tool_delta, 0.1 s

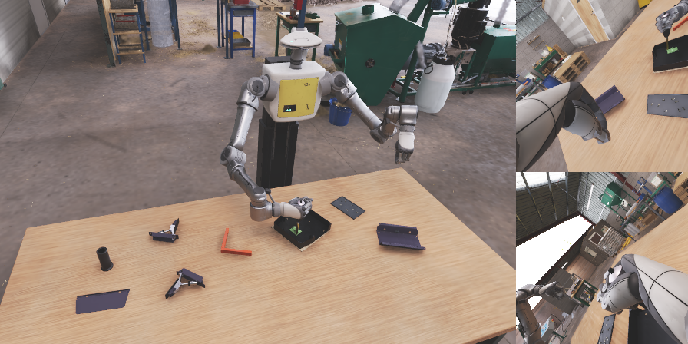R 264 943 1122, 75 -4 67, 67 -3 -75, 0, tips 22 61 117, 21 38 77, 6 37 76, -10 33 70. L 693 874 1324, 0 100 0, 14 0 99, 0, tips 19 -45 122, 20 -54 123, 7 -48 70, -11 -46 62. Base. Camera 1892, 2 58 81, 100 -4 0

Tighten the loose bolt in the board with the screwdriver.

R498500500500499500500t502510495i501510482m500512486r499513488 L500500500t500496499i501504498m500500500r500500499 B500500500
